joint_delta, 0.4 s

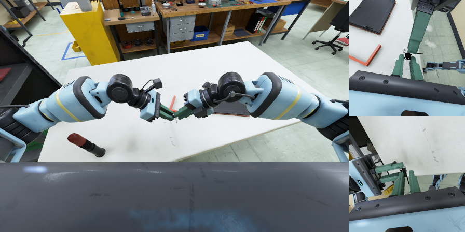R joints 90 42 -78 117 -90 52 69, 415 -19 978, 0 70 -71, 0 -71 -70, 13. L joints 84 40 -74 115 87 -55 -22, 421 17 966, 0 -70 -71, -100 0 0, 17. Torso joints 457. Base. Head 0 56. Camera 153 0 1361, 56 0 -83, 0 -100 0

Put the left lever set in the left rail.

R498495497497494497503499 L500500500500500500500497 B500500500
